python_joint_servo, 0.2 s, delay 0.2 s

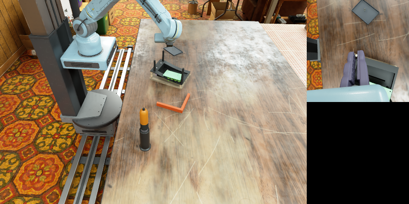R joints 21 43 -13 81 8 109 5, 571 -152 935, -4 69 -72, 100 7 0, 6. Torso joints 430. Base. Camera 577 -1227 1508, -6 72 -69, 100 9 0
arm.servo_j([0.363, 0.745, -0.234, 1.415, 0.132, 1.902, 0.084])
arm.gripper.move(0.006)
torso.move(0.430)
base.move(0.000, 0.000, 0.000)

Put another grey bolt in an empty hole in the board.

arm.servo_j([0.537, 0.808, -0.275, 1.513, 0.487, 1.901, 0.093])
arm.gripper.move(0.004)
torso.move(0.429)
